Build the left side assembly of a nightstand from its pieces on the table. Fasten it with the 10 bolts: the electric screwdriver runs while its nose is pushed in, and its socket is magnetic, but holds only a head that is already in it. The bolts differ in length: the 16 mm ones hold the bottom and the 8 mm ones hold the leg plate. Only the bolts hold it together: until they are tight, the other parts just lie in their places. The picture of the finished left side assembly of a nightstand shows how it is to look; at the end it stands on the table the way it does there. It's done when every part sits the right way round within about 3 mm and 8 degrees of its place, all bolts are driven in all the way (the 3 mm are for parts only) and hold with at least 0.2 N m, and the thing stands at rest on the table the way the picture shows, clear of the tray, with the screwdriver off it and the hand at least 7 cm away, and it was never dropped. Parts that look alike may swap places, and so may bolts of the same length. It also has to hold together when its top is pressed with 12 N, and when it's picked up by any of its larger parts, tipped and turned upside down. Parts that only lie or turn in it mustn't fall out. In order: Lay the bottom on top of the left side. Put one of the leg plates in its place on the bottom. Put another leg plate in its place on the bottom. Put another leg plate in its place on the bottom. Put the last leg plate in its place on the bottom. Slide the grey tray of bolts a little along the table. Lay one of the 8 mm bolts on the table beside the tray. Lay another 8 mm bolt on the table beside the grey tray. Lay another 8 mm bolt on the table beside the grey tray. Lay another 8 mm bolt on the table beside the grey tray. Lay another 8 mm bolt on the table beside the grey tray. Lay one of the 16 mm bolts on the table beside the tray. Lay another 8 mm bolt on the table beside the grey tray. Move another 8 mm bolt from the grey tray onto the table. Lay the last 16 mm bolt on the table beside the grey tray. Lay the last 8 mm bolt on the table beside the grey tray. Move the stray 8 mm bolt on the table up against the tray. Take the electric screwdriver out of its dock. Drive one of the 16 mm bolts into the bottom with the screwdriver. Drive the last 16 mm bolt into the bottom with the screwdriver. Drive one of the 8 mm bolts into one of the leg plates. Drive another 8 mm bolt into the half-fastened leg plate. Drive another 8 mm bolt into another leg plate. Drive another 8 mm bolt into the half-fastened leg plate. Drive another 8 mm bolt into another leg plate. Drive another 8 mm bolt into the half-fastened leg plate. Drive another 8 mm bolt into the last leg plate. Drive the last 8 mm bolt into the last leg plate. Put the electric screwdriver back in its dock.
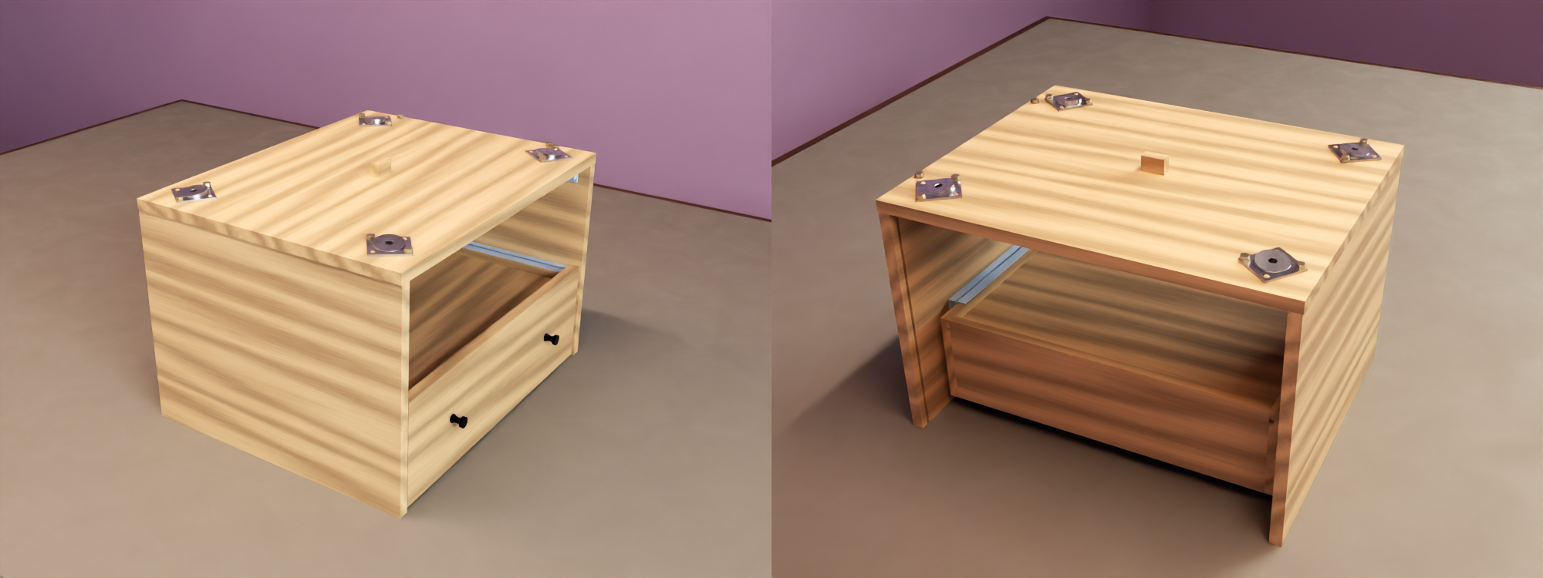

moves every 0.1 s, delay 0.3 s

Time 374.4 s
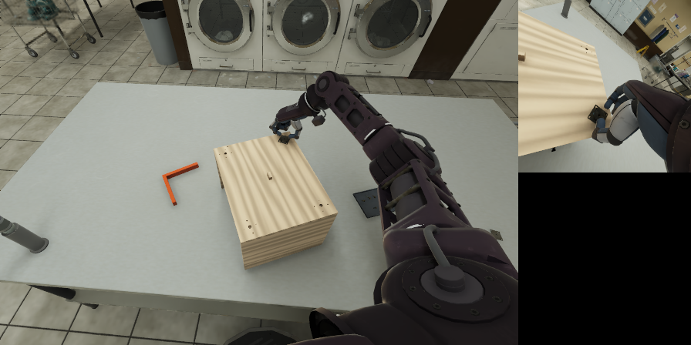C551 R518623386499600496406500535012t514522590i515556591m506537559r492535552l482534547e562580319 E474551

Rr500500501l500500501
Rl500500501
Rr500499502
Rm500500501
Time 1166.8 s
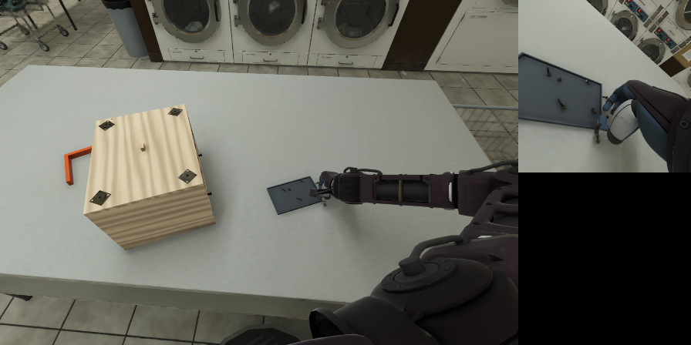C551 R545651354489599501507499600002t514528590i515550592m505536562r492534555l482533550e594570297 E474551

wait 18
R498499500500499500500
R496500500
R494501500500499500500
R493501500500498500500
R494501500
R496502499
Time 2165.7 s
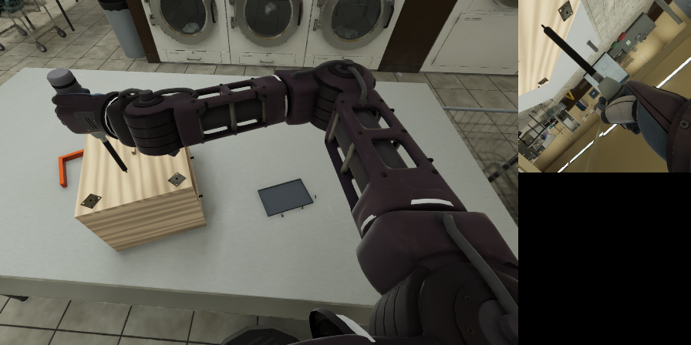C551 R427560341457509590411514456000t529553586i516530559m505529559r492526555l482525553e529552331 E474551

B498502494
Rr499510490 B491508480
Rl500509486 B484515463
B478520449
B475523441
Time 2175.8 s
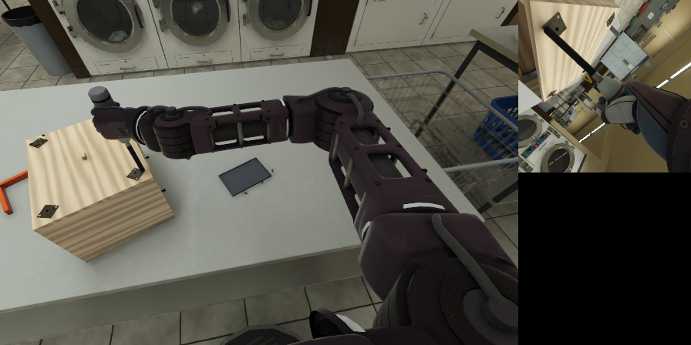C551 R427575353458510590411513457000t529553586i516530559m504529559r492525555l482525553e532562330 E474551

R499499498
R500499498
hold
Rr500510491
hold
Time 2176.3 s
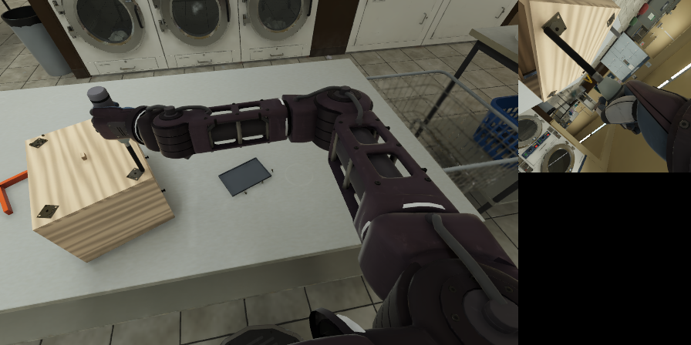C551 R427575353458510590411513457000t529553586i516530559m505529559r492525555l482525553e532562330 E474551

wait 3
Rm500510492r499510491e500536491
hold
hold
R499501498r498510490
R499502498
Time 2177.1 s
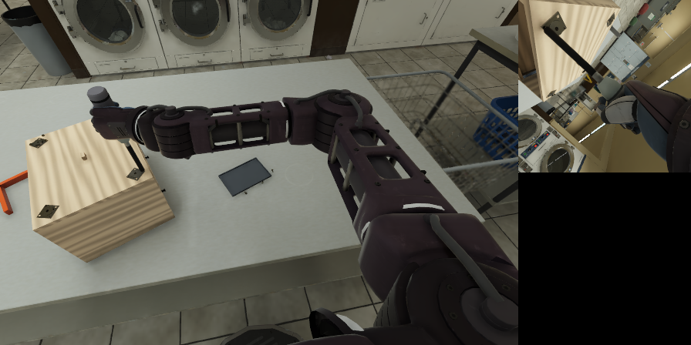C551 R427574352458510590411513457000t529553586i516530559m505529559r493526555l482525553e532567329 E474551

R499503499i502509487m500509491
R499503499
R499503499
R499503498i501509487
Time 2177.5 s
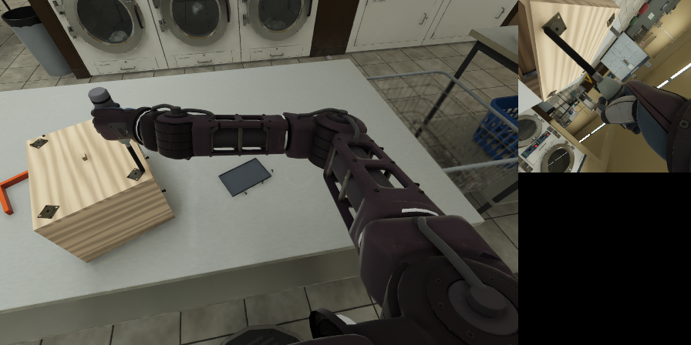C551 R427575353458510590411513457000t529553586i516530559m505529559r492526555l482525553e532572328 E474551

hold
R499503498
R499504499
hold
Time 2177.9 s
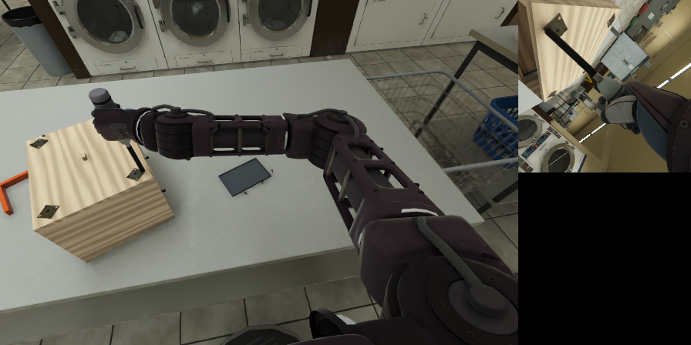C551 R427575353458510590411513457000t530553586i517530559m505529559r492525555l482525553e532572328 E474551

hold
hold
hold
R499504498
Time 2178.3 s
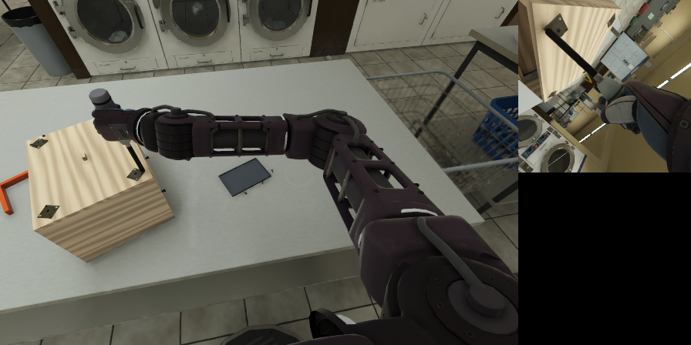C551 R427576353458510590411513457000t530553586i517530559m505529559r492525555l482525553e532572328 E474551

hold
Rr499510491
Rl501509486
hold
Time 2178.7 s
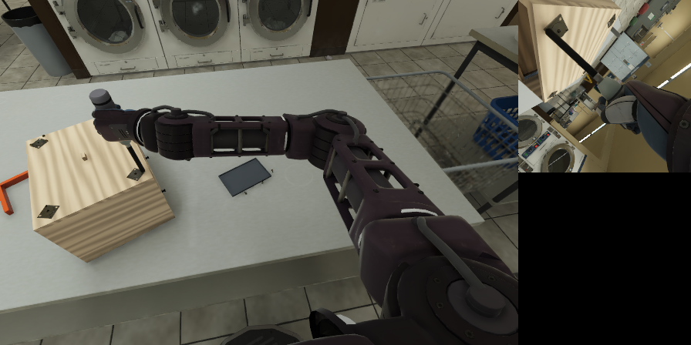C551 R427576353458510590411513457000t530553586i517530559m505529559r492525555l482525553e532572328 E474551

hold
R499504499
Rl500509486
Rm499509491
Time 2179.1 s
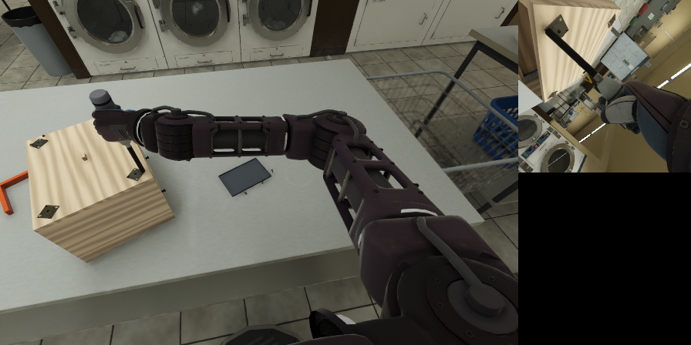C551 R427576353458510590411513457000t530553586i517530559m505529559r492526555l482525553e532572328 E474551

Rr500510490
hold
hold
R499504498
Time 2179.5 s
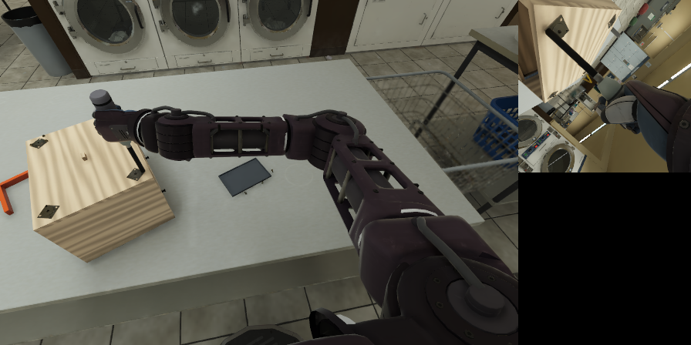C551 R427576353458510590411513457000t530553586i517530559m504529559r492526555l482525553e532572328 E474551

hold
Ri500509487
Rr499510490
Rm500509491
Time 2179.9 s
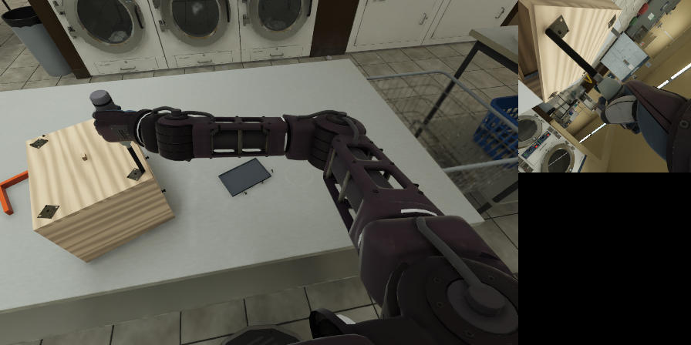C551 R427576353458510590411513457000t530553586i517530559m504529559r493526555l482525553e532573328 E474551

Ri501509487l499508486
Rr498510491
Re498527490
hold
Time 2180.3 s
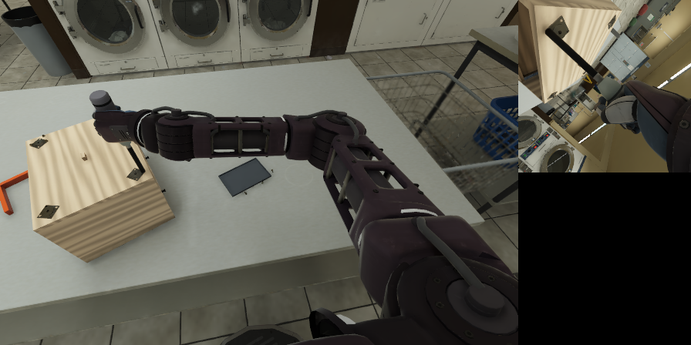C551 R427576353457510590411513456000t529553586i516530559m504529559r493525554l482525554e532573328 E474551

R500501499
R500496499
R500492497
R501486494r499511492l501509486
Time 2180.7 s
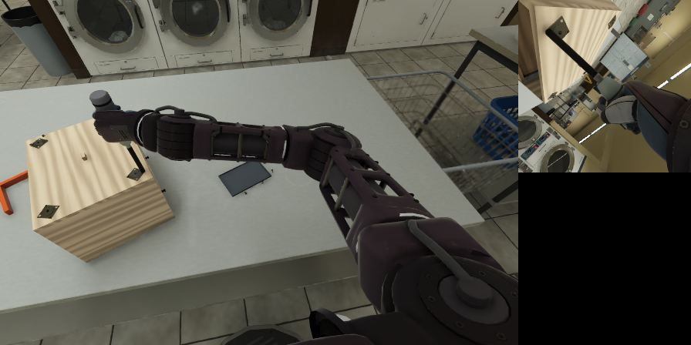C551 R427576353457510590411513456000t529553586i516530559m504529559r492525554l481525554e531578326 E474551

R502485493m500509491
hold
hold
hold
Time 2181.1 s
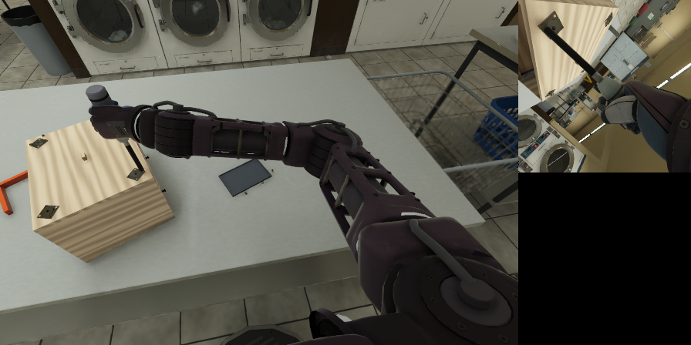C551 R428572351458510590411513457000t529553586i516530559m504529559r492525554l482525553e531577326 E474551

R499499499
hold
hold
hold
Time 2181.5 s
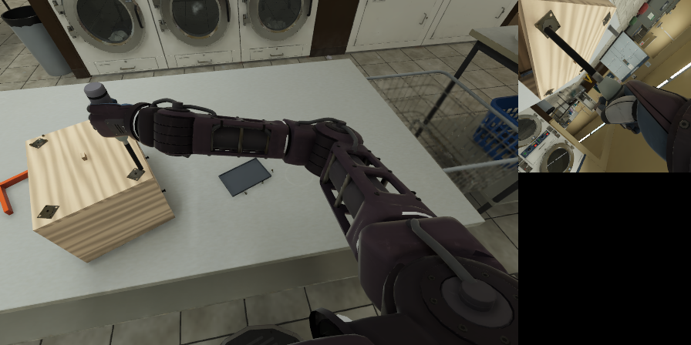C551 R428572351458510590411513457000t529553586i516530559m505529559r492526555l482525554e531576326 E474551

Rl500508486
hold
Ri502509486
hold
Rr499510490
hold
hold
hold
Ri501509486
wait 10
Ri500509486
hold
hold
hold
hold
hold
Rl500508485
Ri501509487
hold
hold
hold
hold
hold
Rl500509486
hold
hold
hold
hold
hold
hold
Ri502509487
hold
hold
hold
hold
Ri501509487
hold
hold
R503493497498499499500
R509485496495499499500l501509486
R523488493488498497500
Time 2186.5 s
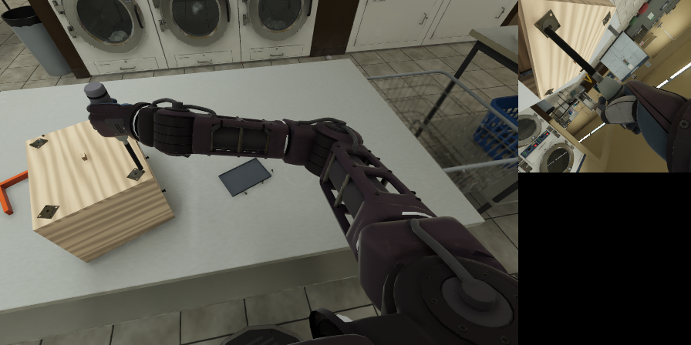C551 R428572351458510590411513457000t530553586i517530559m505529559r493525555l482525553e531576326 E474551

R538500489481496494500
R547507487477495493500
R549508487475495493500l500509486
R548509487474494492500
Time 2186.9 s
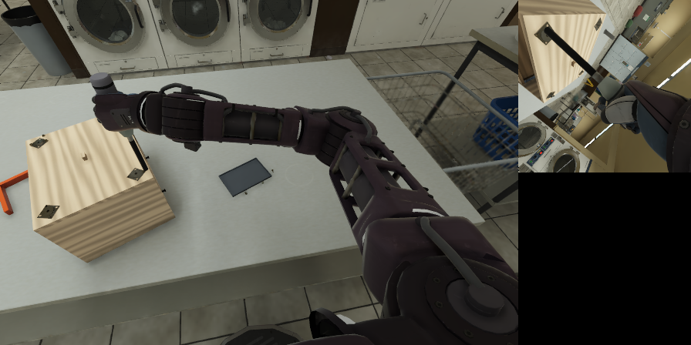C551 R435569349456521587412511453000t530553586i517530559m505529559r493525555l482525553e536571328 E474551

R547511486474494492500
R544511485475497492500i500509487
R540509485474500492500
R534507484474506493500
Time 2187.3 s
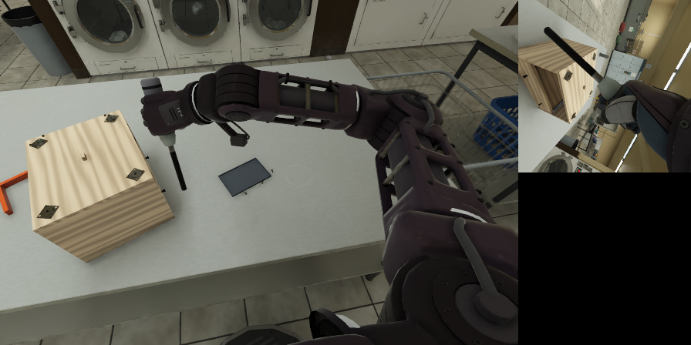C551 R455574344454554570417502444000t530553586i517530559m505529559r493525555l482525553e556562327 E474551

R529506483475513492500
R526506482476518491500
R525505482476519491500
R524505483477520492500i501509487
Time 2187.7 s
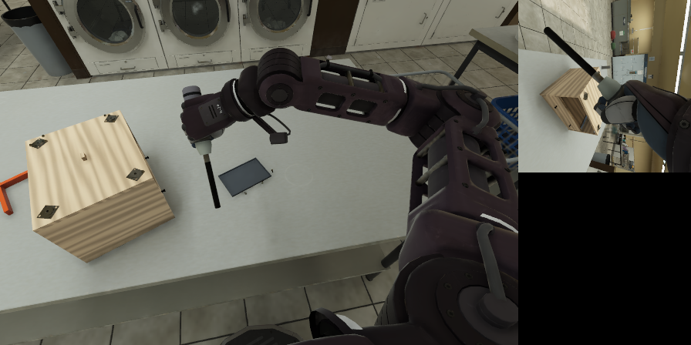C551 R471579337463579548414490449000t529553586i516530559m505529559r493525555l482525553e570557322 E474551

R524505485477520492500
R523507486477519491500
R520510488476519491500l499509487
R517514490477520492500
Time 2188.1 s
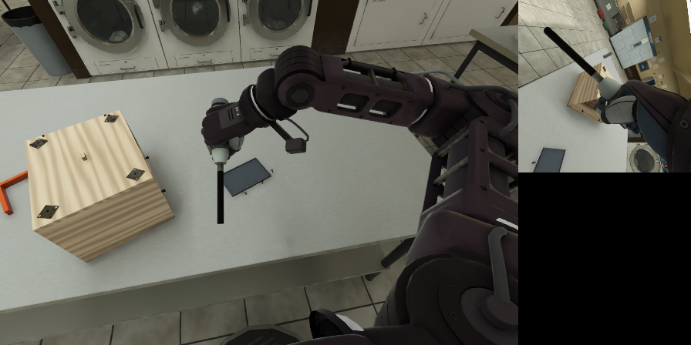C551 R483582329483595526403489479000t529553586i516530559m505529559r493525555l482525553e576555319 E474551

R515517493479521492500e508498494
R513519496480522492500
R510520499480522493500
R509522501480522493500
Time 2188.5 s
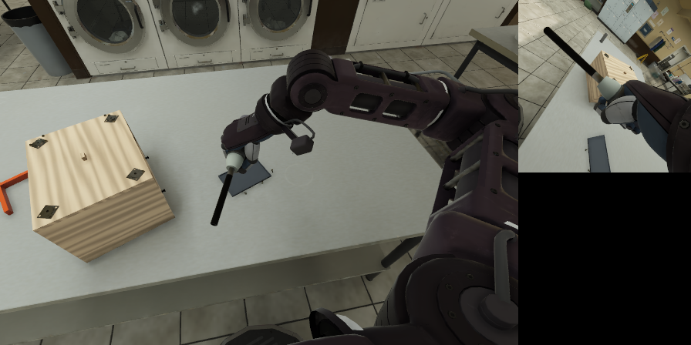C551 R492587324498600495401499510000t529553586i516530559m505529559r493526555l482525553e580554316 E474551

R510523501480523492500
R510522501481522492500r498510490
R509523501481522492500
R509523501481522493500
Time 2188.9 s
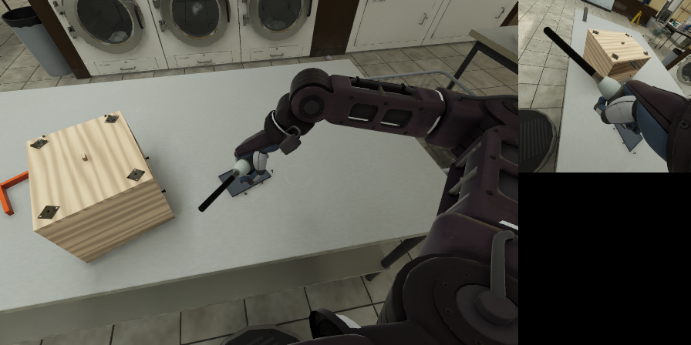C551 R496596323502594465410517539000t529553586i516530559m505529559r493526555l482525553e582556314 E474551

R508522500481522493500
R506521500481523492500
R504521500482523492500i502509487l500509487
R502521500484524491500
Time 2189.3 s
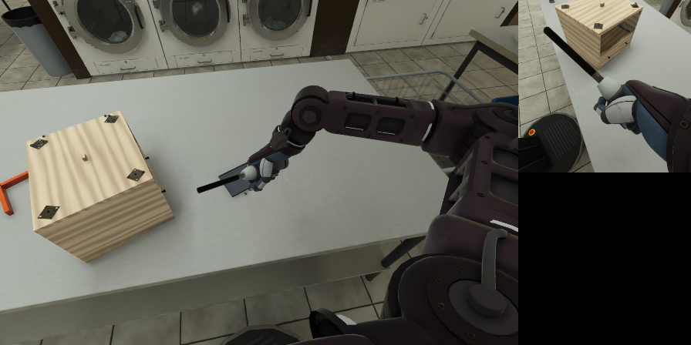C551 R500606323496580440429540558000t529553586i516530559m505529559r492525555l482525553e582558313 E474551

R501520499484524491500
R500519499484524491500r499510491
R500519498484524491500i501509487l500509486
R499519498485524491500e497504502
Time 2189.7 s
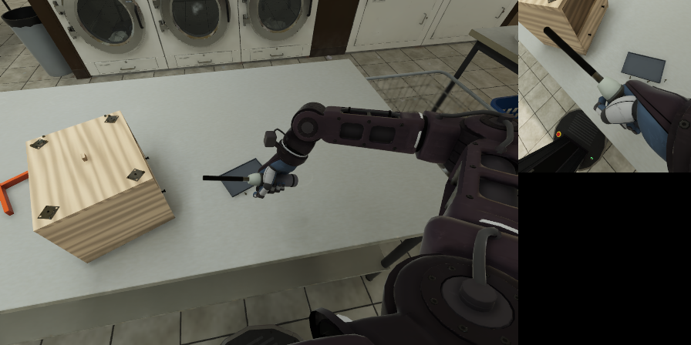C551 R501615323481563425458564564000t530553586i517530559m505529559r492525555l482525553e582562313 E474551

R499519497485524491500
R499519498484524490500
R500519498484524490500r499510490
R500519498484524491500
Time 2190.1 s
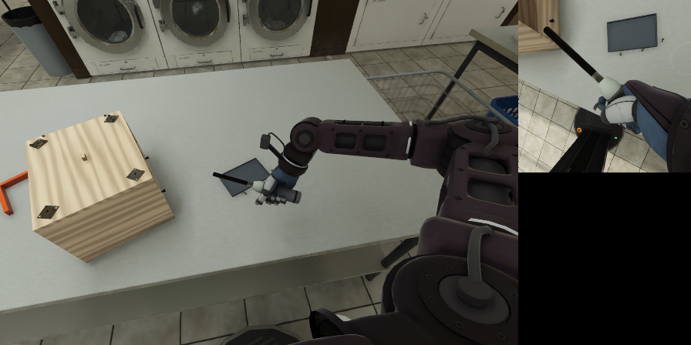C551 R501622322460548422489582556000t530553586i517530559m505529559r492526555l482525553e580564314 E474551

R499519497484525491500
R499519497484525490500
R499518497484524490500
R498517498486521492500
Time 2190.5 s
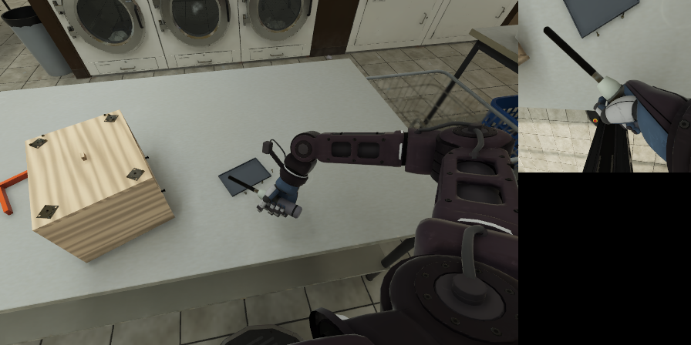C551 R500630322439536429517593533000t530553586i517530559m505529559r492525555l482525553e579567314 E474551

R498517498489518493500m499509491
R497517500493513495500
R496515502
R496511503500501499500
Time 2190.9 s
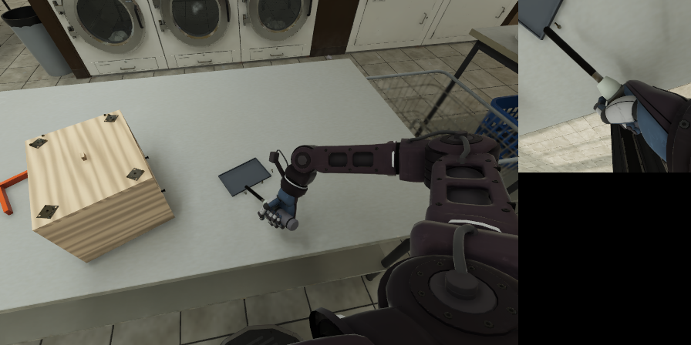C551 R499638322422530445535594502000t530553586i517530559m505529559r492525555l482525553e577571314 E474551

Rm500509491
hold
Rr500510490
Rl501509486
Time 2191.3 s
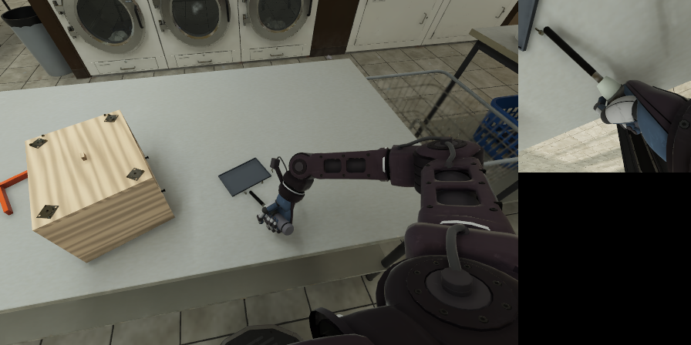C551 R498644323419530450537593495000t530553586i517530559m504529559r492525555l482525553e575574314 E474551

hold
hold
Ri500509487
Rr499510491
Rl500509486
Ri501509487
Rr498510490
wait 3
Rm500509491
Rl499509487
hold
hold
R500500499501499498500
R502502498504495495500
R502503496506491492500e494494507
R502503496507490490500
